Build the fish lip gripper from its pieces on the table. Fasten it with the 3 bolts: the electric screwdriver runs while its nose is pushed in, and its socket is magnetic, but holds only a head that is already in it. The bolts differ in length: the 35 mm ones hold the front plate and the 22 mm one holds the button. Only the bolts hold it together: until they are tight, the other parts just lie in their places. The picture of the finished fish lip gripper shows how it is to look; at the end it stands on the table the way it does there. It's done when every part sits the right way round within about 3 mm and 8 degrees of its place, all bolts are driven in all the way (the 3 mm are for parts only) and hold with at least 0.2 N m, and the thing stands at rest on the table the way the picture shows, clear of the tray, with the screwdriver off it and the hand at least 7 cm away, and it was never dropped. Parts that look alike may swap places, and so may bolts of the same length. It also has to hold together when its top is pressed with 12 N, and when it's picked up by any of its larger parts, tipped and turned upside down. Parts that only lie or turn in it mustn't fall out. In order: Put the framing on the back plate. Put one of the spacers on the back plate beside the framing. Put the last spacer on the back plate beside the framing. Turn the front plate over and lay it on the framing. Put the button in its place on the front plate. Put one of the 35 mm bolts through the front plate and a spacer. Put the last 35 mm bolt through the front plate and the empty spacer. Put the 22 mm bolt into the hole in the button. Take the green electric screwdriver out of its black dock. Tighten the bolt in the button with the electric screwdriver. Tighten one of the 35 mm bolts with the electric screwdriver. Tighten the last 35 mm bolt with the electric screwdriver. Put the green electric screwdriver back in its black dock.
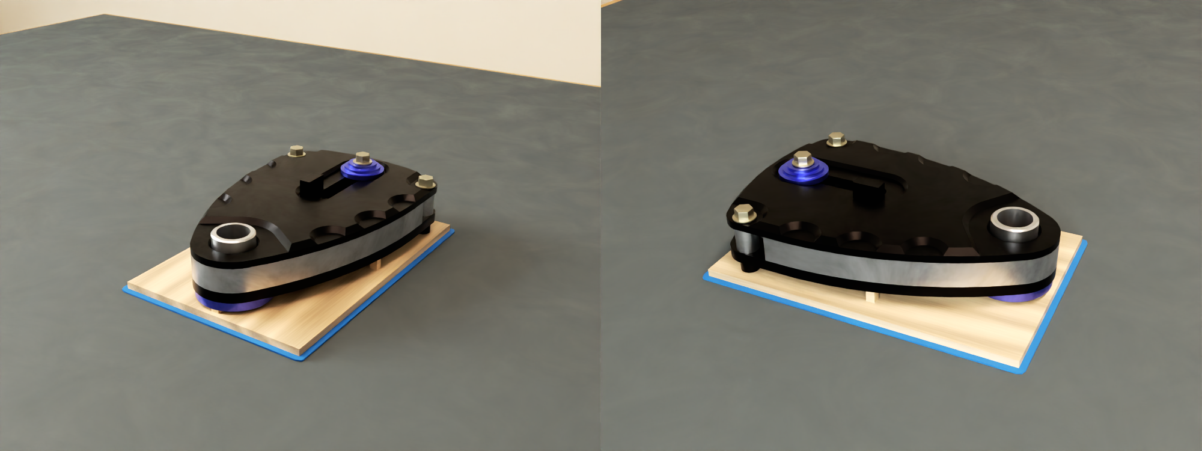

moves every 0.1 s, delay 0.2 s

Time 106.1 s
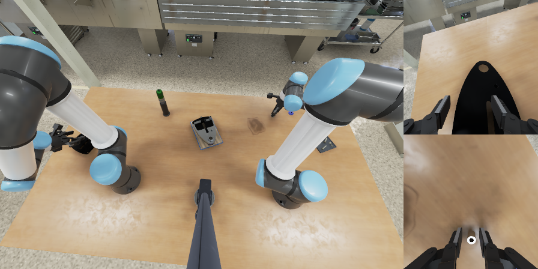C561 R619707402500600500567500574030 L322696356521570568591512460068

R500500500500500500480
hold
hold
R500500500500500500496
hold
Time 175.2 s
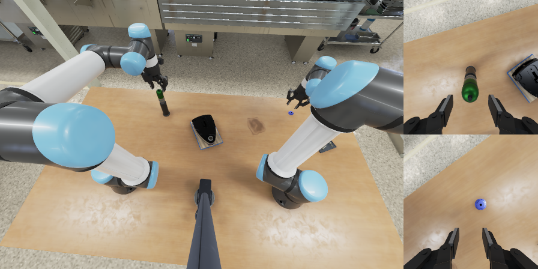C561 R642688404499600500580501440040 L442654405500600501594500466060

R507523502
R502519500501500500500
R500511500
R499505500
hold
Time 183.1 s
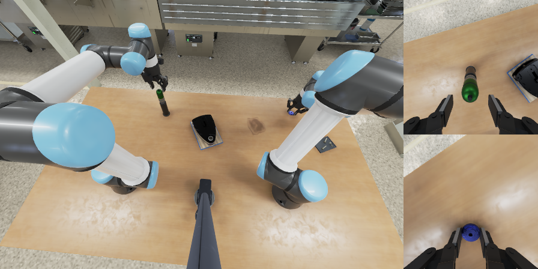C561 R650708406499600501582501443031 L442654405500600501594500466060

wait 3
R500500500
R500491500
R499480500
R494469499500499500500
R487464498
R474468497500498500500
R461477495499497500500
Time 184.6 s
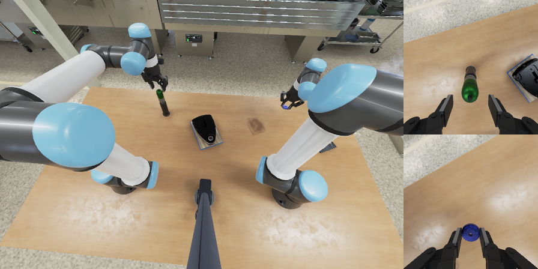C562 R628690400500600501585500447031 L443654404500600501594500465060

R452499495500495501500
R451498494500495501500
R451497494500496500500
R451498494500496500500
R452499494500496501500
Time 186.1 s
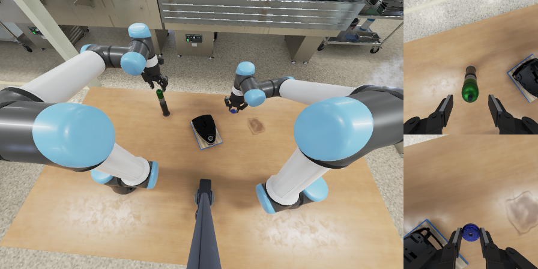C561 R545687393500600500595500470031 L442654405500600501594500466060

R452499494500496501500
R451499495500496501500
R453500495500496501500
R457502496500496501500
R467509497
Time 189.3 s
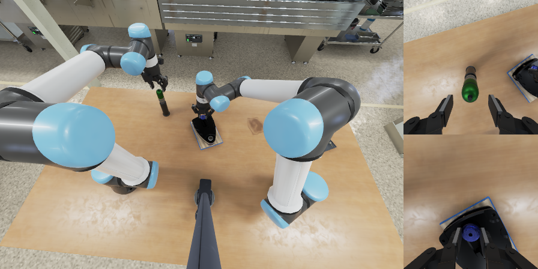C561 R502694388499600500598501482031 L442654405500600501594500466060

R500502500501500503500
R500503500
R500504500
R500504500
hold
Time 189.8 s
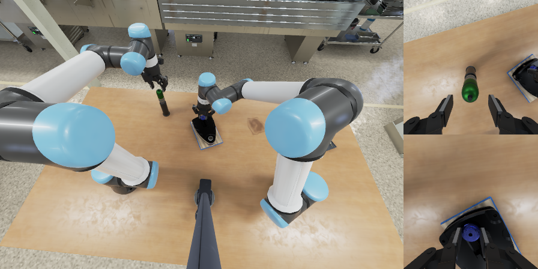C561 R502696387495600501598506482031 L442654405500600501594500466060

hold
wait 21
R500500500500500500515
R500500500500500500504
hold
hold
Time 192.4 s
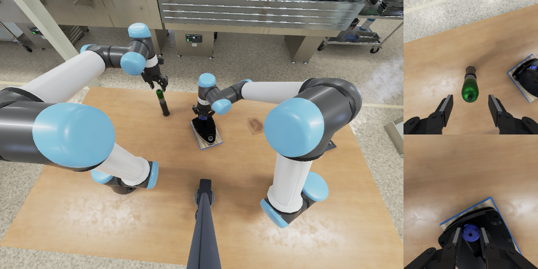C561 R502696387495600501598506482031 L442654405500600501594500466060

hold
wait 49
R500498500
R500488500
R503477499
R515471497500501500500
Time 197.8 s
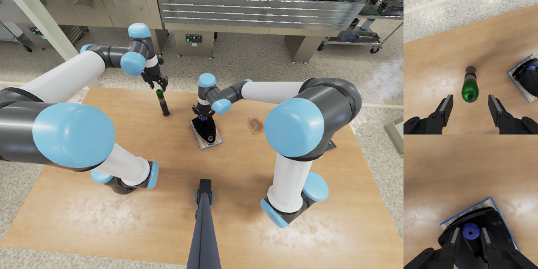C562 R503696386495600501598505481035 L443654404500600501594500465060

R528473495500502499500
R538484493499504499500
R546496491499505500500
R550502489499504500500
R551502488500504499500
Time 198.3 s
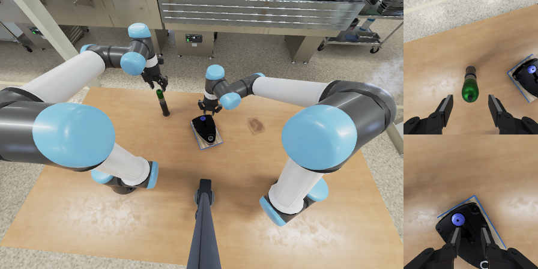C561 R513684385495600502598505479035 L442654405500600501594500466060

R550500488500504498500
R550499489499504499500
R550499489499505499500
R550500489500505498500
R549500490500504498500
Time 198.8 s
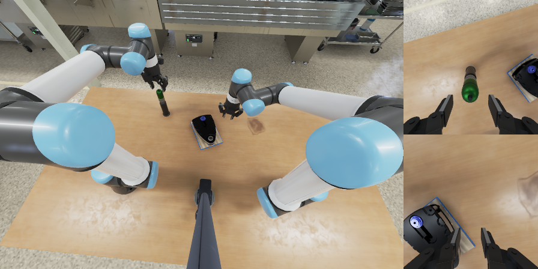C562 R541684377495600502595506470035 L443654404500600501594500465060

R548501491499504499500
R549501491499505499500
R549501490499505498500
R550501490499504498500
R550501491500504498500
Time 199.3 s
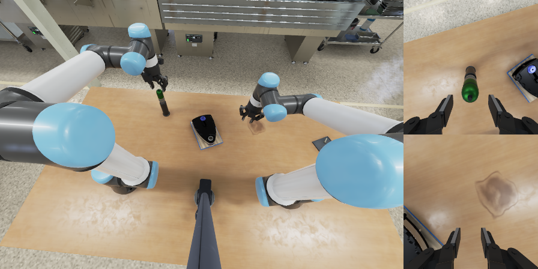C562 R568684371495600502592505462035 L443654404500600501594500465060

R550501491500504499500
R550501490499504499500
R549501490499505498500
R549501490499505498500
R549501490499504498500
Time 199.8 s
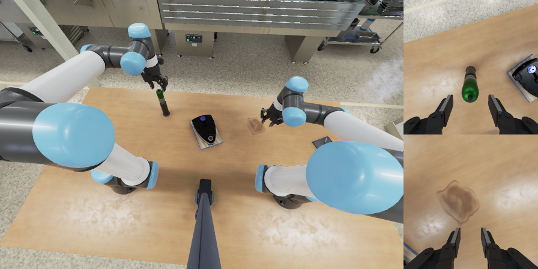C561 R595685368496600502590504456035 L442654405500600501594500466060

R549502490500504499500
R549502490500505499500
R550501490499505498500
R550500490499504498500
R550500490499504499500
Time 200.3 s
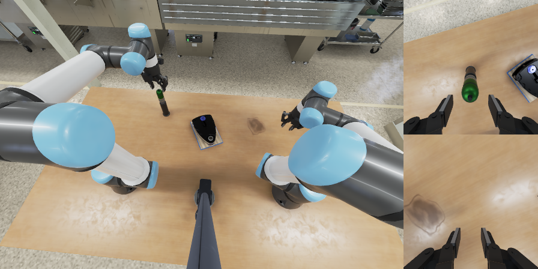C561 R622686363497600502585504448035 L442654405500600501594500466060

R549500489499505499500
R549500489499505498500
R549501490499504498500
R550501491500504499500
R551501492500504499500
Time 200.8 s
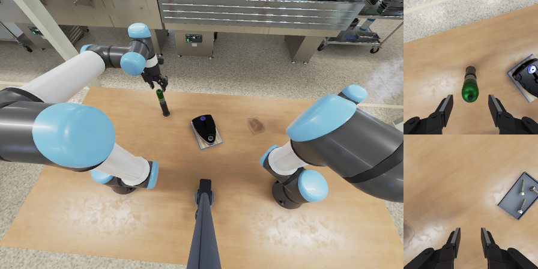C561 R649686357498600501581502441035 L442654405500600501594500466060

R550502492499504499500
R546506491499504499500
R540512492500504499500
R528520494500503499500
R515525497
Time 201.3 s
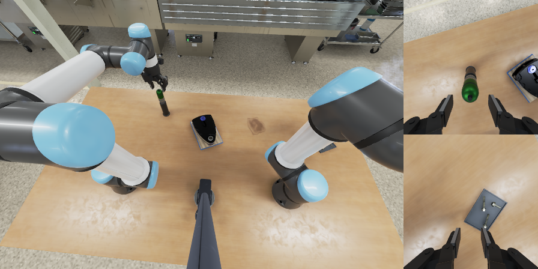C561 R676687352499600501576502435035 L442654405500600501594500466060

R507524499
R503518500
R500510500
hold
hold
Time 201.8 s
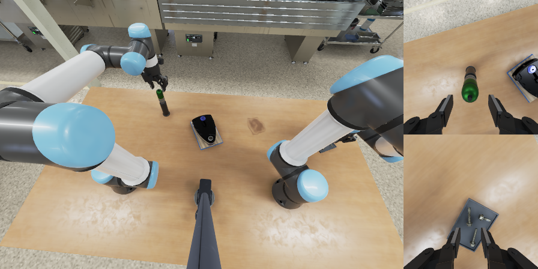C561 R685698350499600501574501433035 L442654405500600501594500466060

hold
hold
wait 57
R500503500500500500484
R498510500
R497514500
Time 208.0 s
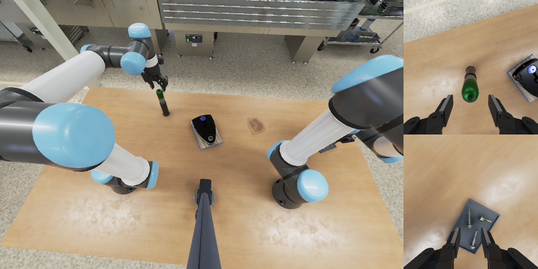C561 R684699350500600501574501433035 L442654405500600501594500466060

R498514499500499499500
R499512499
R499510500
R500506500500500500500
hold
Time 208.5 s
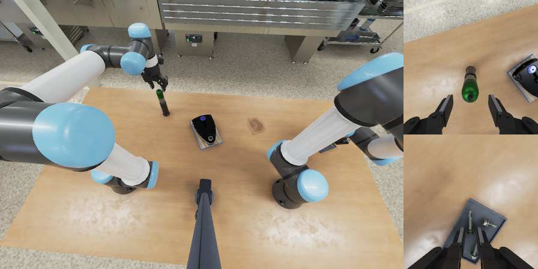C562 R684706347500600501574500433019 L442654404500600501594500465060

hold
R500500500500500500480
hold
hold
hold
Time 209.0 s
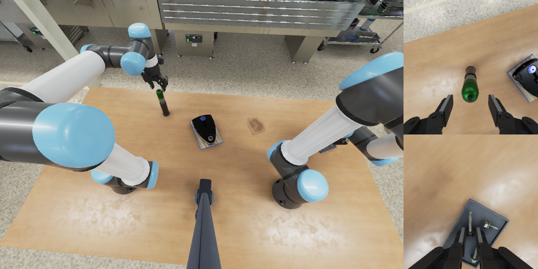C561 R683707350500600501575500434013 L442654405500600501594500466060

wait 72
R500498500
R500488500
R500477500
R495468502499500501500
R486465505497500503500
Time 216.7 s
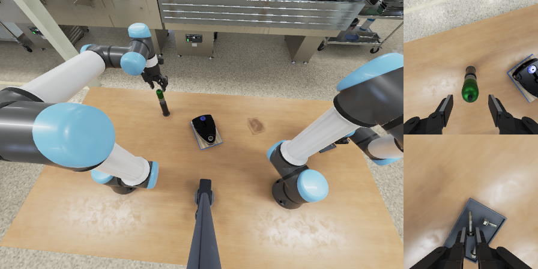C561 R683703350500600501575500434013 L442654405500600501594500466060

R472471507494500505500
R460479509492500507500
R453488511491500508500
R450494512491499509500
R450497514491499510500
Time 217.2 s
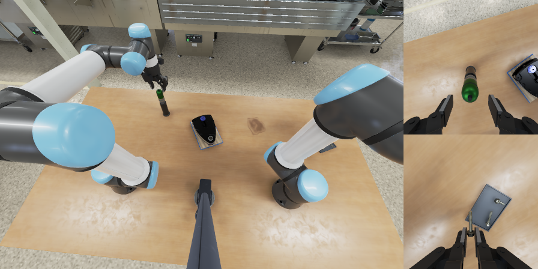C561 R669689354493599492575500434013 L442654405500600501594500466060

R450497514490500510500
R449497513490500510500
R449498512491500509500
R449498511491500509500
R449497512491500510500
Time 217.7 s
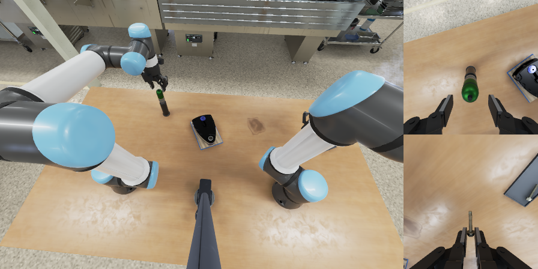C561 R642687361478594474575500434013 L442654405500600501594500466060

R451498512491501510500
R451499512490501510500
R451498513490500509500
R450497513491500509500
R450497513491500510500
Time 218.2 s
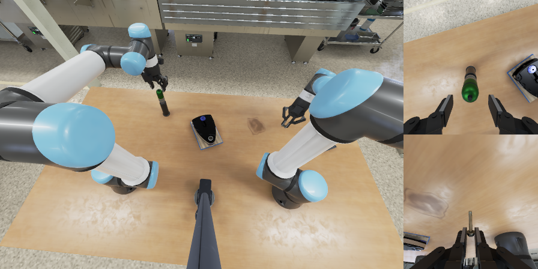C562 R615685364464584459575500434013 L443654404500600501594500465060

R450497514491501510500
R451498514490501509500
R451498513490501509500
R451498513491500510500
R450497514491500510500
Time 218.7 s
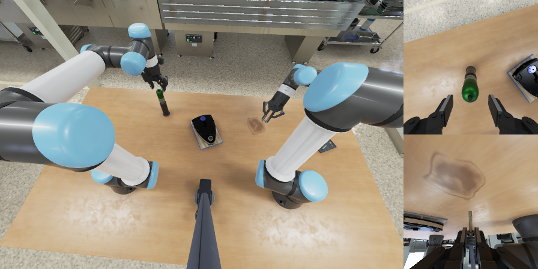C561 R587683374453569445576499435013 L442654405500600501594500466060

R450498514490501509500
R450500513490501509500
R451499513490501509500
R451497514490501509500
R452497514490501509500
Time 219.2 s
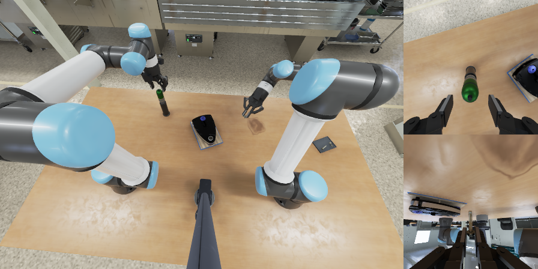C561 R560682381444550434576500435013 L442654405500600501594500466060

R452498514490501509500
R452498513490501509500
R451498513490500509500
R451499513490500509500
R455502512491501508500
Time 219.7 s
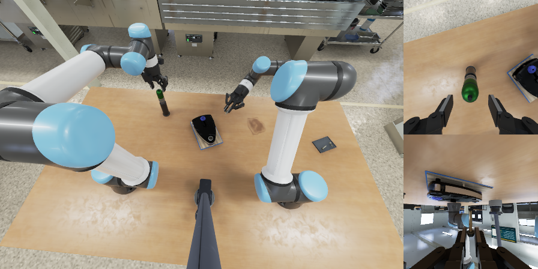C561 R534680389438529427576500435013 L442654405500600501594500466060

R466511510493501506500
R479519507495501505500
R489521503
R496518501
R499510501
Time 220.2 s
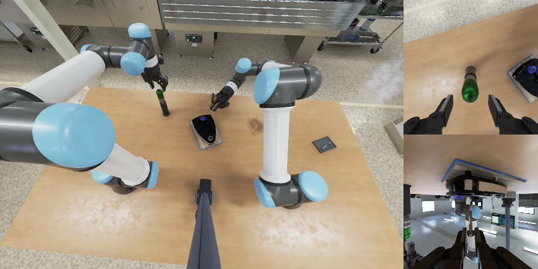C562 R517684392435513425576500435013 L442654404500600501594500465060

R500504501
hold
hold
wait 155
R499501499499500498500
R498502498498500497500
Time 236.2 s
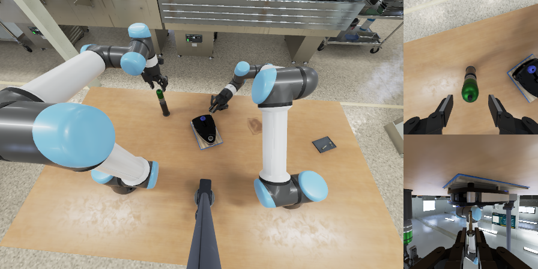C561 R515688394435513425576501435013 L442654405500600501594500466060

R498502499498500498500
R499503500499500499500
R500503500
R500503500
R500503500
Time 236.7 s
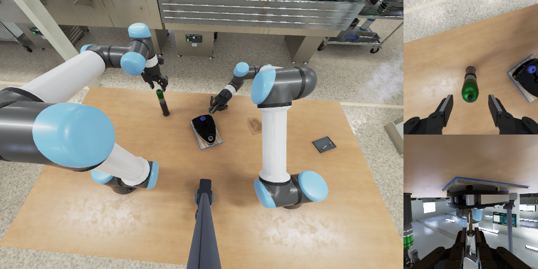C561 R515689394436513424576497435013 L442654405500600501594500466060

R500503500
hold
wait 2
R499500500
hold
R500500499
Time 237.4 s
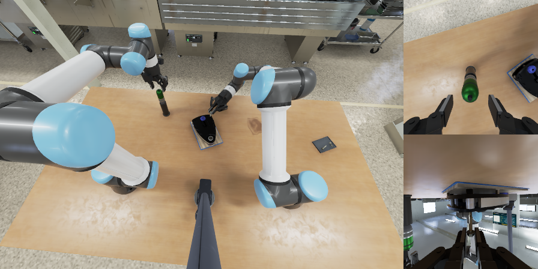C561 R515691394436513424576497435013 L442654405500600501594500466060

R501500499
R501500500
hold
R500501501
R499502501
R499502500
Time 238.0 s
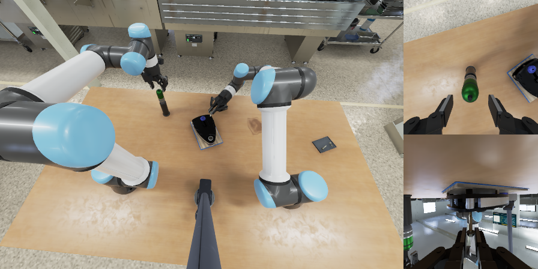C561 R515691394436513424576497435013 L442654405500600501594500466060

R500502500
R500502500
R500504500
R500505499
R500505499
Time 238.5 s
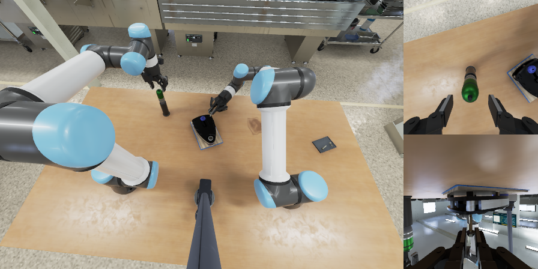C562 R516692392435513425575497434013 L443654404500600501594500465060

R500505500
R500506500
R499505500
R499503500
hold
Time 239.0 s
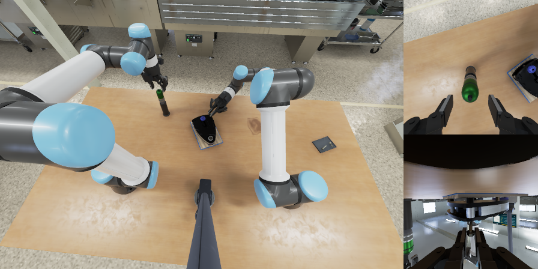C561 R515695394436513424576497435013 L442654405500600501594500466060

hold
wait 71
R500500500500500500514
R500500500500500500509
hold
hold
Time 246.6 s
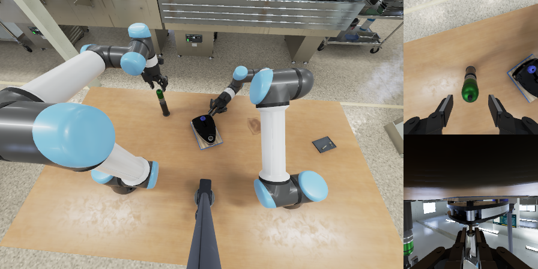C561 R515695394436513424576496435013 L442654405500600501594500466060

hold
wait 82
R500498500
R499487500
R501475499
R513471496503500498500
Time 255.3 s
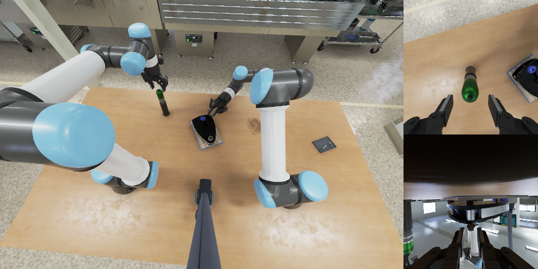C562 R515694392435513425575496434022 L443654404500600501594500465060

R527475492505501495514
R538485488507501493500 L500500500
R545496484508501492500
R548500482509501491500
R548499482510501490500
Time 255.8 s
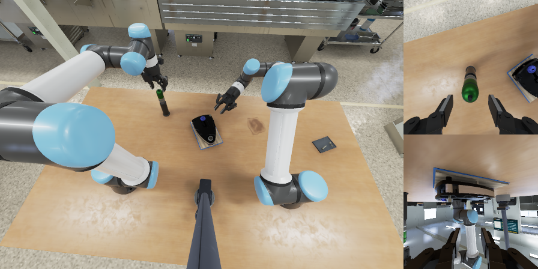C561 R528683389436524427575496434036 L442654405500600501594500466060

R548500483510500490500 L500500500
R548501483509500490500
R549502484509500490500
R551502484509500489500
R551502484509500489500
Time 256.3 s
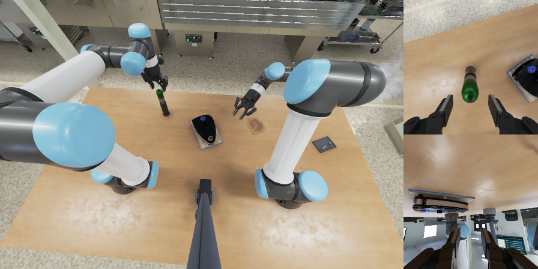C562 R555683377440546435571495430036 L443654404500600501594500465060

R551502483509500489500
R550502483509500489500
R550501483509500489500
R549501483508500489500
R548502483508500489500
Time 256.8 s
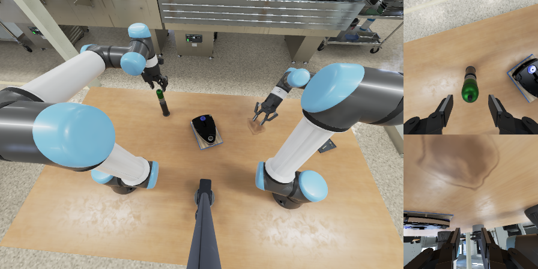C561 R582684370449566445569493428036 L442654405500600501594500466060

R549501484508500489500
R550500485508500489500
R550501484508500489500
R549501484508500488500
R550501485508500488500
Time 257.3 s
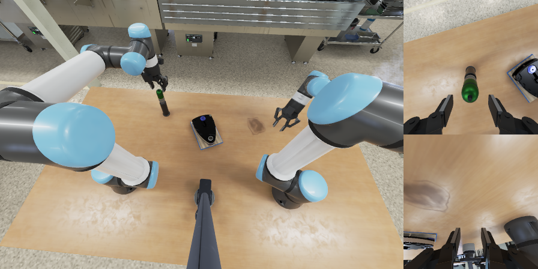C561 R609685361462582457566492425036 L442654405500600501594500466060

R550501486507500489500
R550501485507501489500
R549501484507501488500
R550501484507500488500
R550501484507500488500
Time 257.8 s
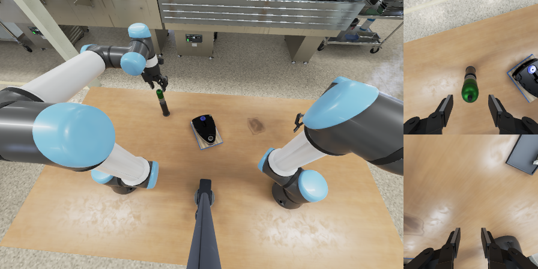C561 R637685353479593471562490422036 L442654405500600501594500466060

R550501484507500488500
R549501484507500488500
R547503484506501488500
R542508485505501489500
R531517489504500492500
